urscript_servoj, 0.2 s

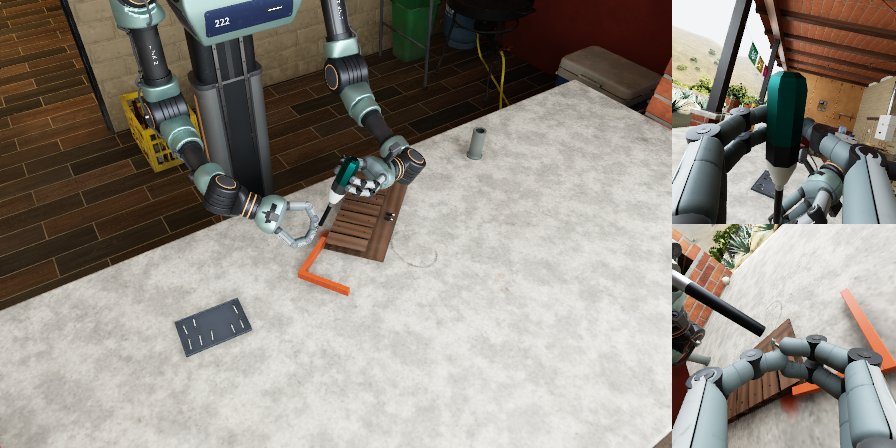R joints -6 0 92 63 -52 59, 518 -71 100, 59 70 -40, 36 -67 -65, 0, tips 0 -5 128, 12 4 129, -12 4 130. L joints 20 -4 55 112 -84 -6, 548 -9 257, 18 -90 39, -97 -10 22, 27, tips 0 23 145, 12 -21 146, -12 -21 146. Torso joints 781. Base. Camera 1252 -496 964, -59 39 -70, 55 84 0
servoj([-0.1052, -0.0060, 1.6032, 1.0971, -0.9094, 1.0302]) # right
rq_move(255) # right
set_thumb([0.000, -0.005, 0.128]) # right
set_index([0.012, 0.004, 0.129]) # right
set_middle([-0.012, 0.004, 0.130]) # right
servoj([0.3485, -0.0655, 0.9539, 1.9548, -1.4636, -0.1025]) # left
rq_move(201) # left
set_thumb([0.000, 0.023, 0.145]) # left
set_index([0.012, -0.021, 0.146]) # left
set_middle([-0.012, -0.021, 0.146]) # left
set_torso([0.781])
set_base([0.000, 0.000, 0.0000])

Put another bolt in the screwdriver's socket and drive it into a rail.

set_thumb([0.000, -0.003, 0.127]) # right
set_index([0.012, 0.005, 0.129]) # right
set_middle([-0.012, 0.003, 0.129]) # right
servoj([0.3473, -0.0658, 0.9572, 1.9551, -1.4628, -0.0999]) # left
rq_move(231) # left
set_thumb([0.000, -0.004, 0.133]) # left
set_index([0.012, 0.000, 0.138]) # left
set_middle([-0.012, 0.000, 0.137]) # left
set_base([0.000, 0.000, -0.0001])
